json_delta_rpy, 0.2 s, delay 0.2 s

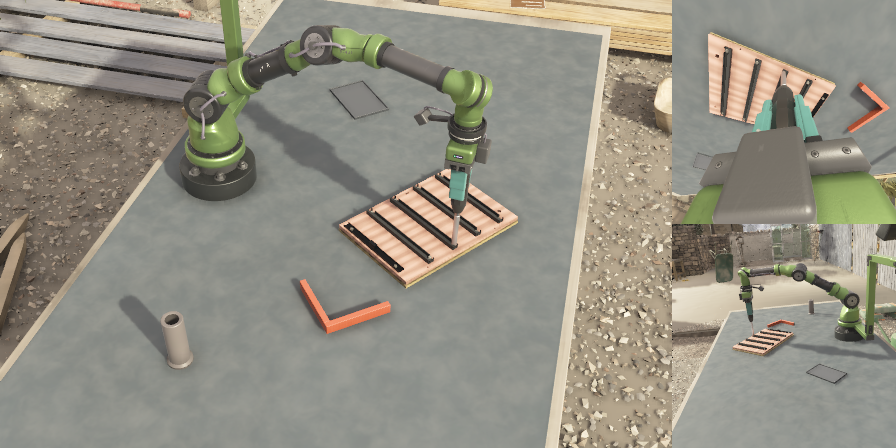R 557 -101 173, -2 1 -100, -7 -100 -1, 30. Camera 716 -1380 1203, -23 71 -66, 96 29 -2

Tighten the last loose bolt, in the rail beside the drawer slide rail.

{"arm": {"position": {"x": 0.0, "y": -0.1, "z": -0.5}, "grip": 0.00}}
